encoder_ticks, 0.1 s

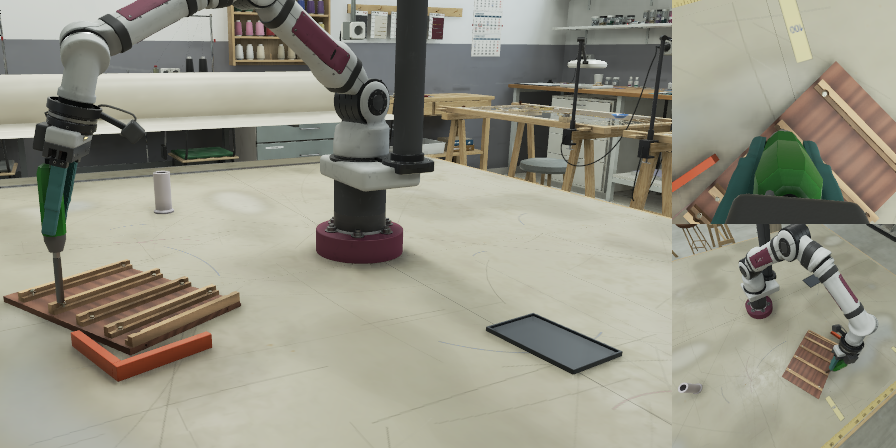R joints -14 46 71 -27 60 26, 543 103 145, 24 -9 -97, -37 -93 -1, 29. Camera 574 1058 379, -43 -87 -26, -90 44 0
1884,2571,2851,1741,2736,2338,29

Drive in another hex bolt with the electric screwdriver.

1886,2578,2850,1745,2737,2335,0
